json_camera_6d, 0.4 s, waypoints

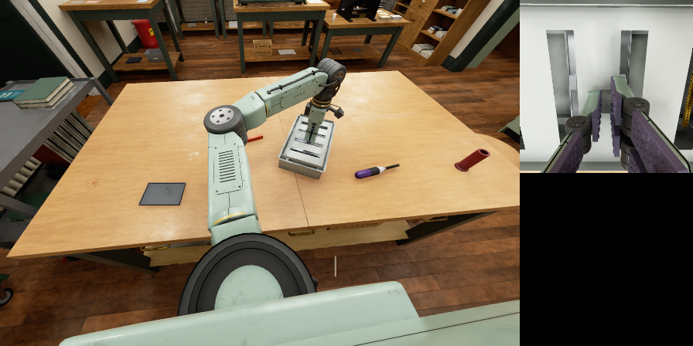R 213 -156 724, 0 59 81, -38 75 -55, 7. Base. Head -8 54. Camera 1341, 0 -59 -81
{"arm": {"position": [0.213, -0.156, 0.724], "rotation": [0.927, 0.301, -0.225, -0.375, 0.747, -0.549], "gripper": 0.007}, "base": [0.000, 0.000, 0.000], "head": [-0.138, 0.942]}

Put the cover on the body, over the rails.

{"arm": {"position": [0.213, -0.141, 0.745], "rotation": [0.927, 0.300, -0.224, -0.375, 0.748, -0.548], "gripper": 0.000}, "base": [0.000, 0.000, 0.000], "head": [-0.138, 0.941]}
